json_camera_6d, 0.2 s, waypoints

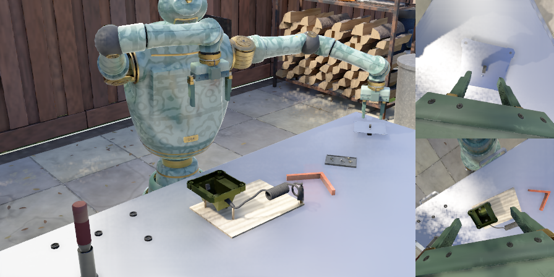R 8 -122 1620, 1 92 40, 91 -18 38, 110. L 680 -94 2139, 1 91 41, 96 10 -25, 58. Base. Camera 1623, -2 -92 -40
{"right": {"position": [0.008, -0.122, 1.620], "rotation": [-0.417, -0.361, 0.834, 0.909, -0.179, 0.377], "gripper": 0.110}, "left": {"position": [0.680, -0.094, 2.139], "rotation": [0.272, -0.395, 0.878, 0.962, 0.098, -0.254], "gripper": 0.058}, "base": [0.000, 0.000, 0.000]}

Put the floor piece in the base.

{"right": {"position": [0.008, -0.121, 1.620], "rotation": [-0.417, -0.360, 0.834, 0.909, -0.180, 0.377], "gripper": 0.110}, "left": {"position": [0.680, -0.091, 2.141], "rotation": [0.272, -0.395, 0.878, 0.962, 0.098, -0.254], "gripper": 0.048}, "base": [0.000, 0.001, 0.000]}
